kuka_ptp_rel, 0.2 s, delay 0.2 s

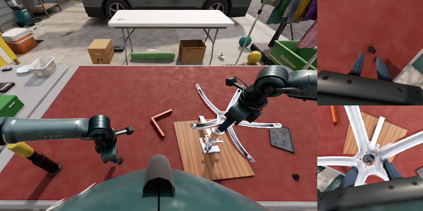R joints 108 63 -122 120 -93 64 17, 405 -253 205, 11 10 -99, 63 -78 -1, 63. L joints 66 48 -102 116 -119 71 -1, 344 178 59, 0 -1 -100, -97 -25 0, 32. Torso joints 450. Base. Head 0 47. Camera 109 0 617, 68 0 -73, 0 -100 0

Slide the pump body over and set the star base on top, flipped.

R: PTP_REL {A1 -0.25, A2 -0.18, A3 0.00, A4 -0.24, A5 -0.07, A6 -0.18, A7 -0.03}
R: GRIP(53.8)
L: PTP_REL {A1 0.00, A2 -0.06, A3 0.01, A4 -0.11, A5 0.07, A6 -0.01, A7 -0.07}
